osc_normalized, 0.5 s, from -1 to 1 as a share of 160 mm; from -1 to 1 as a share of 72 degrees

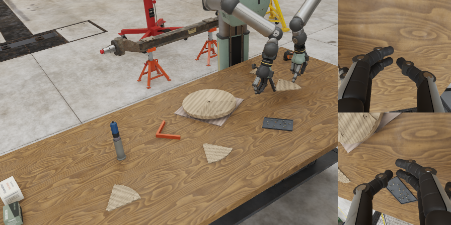R 649 -213 878, 9 -32 -94, -27 90 -33, 5, tips 0 -12 145, 23 11 146, 0 11 147, -23 104 128. L 540 124 861, -6 18 -98, -31 93 19, 5, tips 0 13 145, 23 -11 146, 0 -11 147, -23 -96 135. Base. Camera 2063 -1031 1801, -83 18 -53, 28 95 -11

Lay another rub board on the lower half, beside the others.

[0.194, -0.091, -0.003, 0.003, -0.005, 0.149, 0.91, 0.000, 0.000, 0.000, 0.000, 0.000, 0.000, 0.000, 0.000, 0.000, 0.000, 0.000, 0.000, -0.165, -0.244, 0.003, 0.000, 0.000, 0.146, 0.92, 0.000, 0.000, 0.000, 0.000, 0.000, 0.000, 0.000, 0.000, 0.000, 0.000, 0.000, 0.000, 0.000, 0.000, 0.000]
